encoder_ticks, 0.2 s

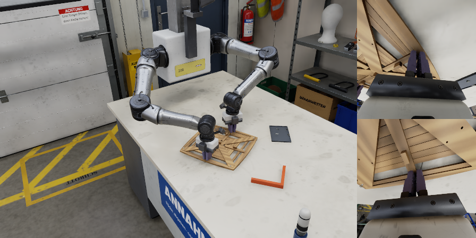R joints 69 36 -81 81 -106 84 112, 592 -226 26, 0 0 -100, 93 38 0, 6. L joints 90 15 -116 98 86 -65 -113, 472 14 27, 0 0 -100, 28 96 0, 6. Torso joints 257. Base. Camera 1524 -851 896, -77 40 -51, 49 87 -6
2829,2461,1129,2972,839,3001,3327,6,3071,2216,734,3159,3029,1312,766,6,257,0,0,2048

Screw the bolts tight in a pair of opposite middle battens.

2815,2459,1142,2969,826,3002,3642,3,3067,2214,728,3156,3026,1319,445,6,262,0,0,2048
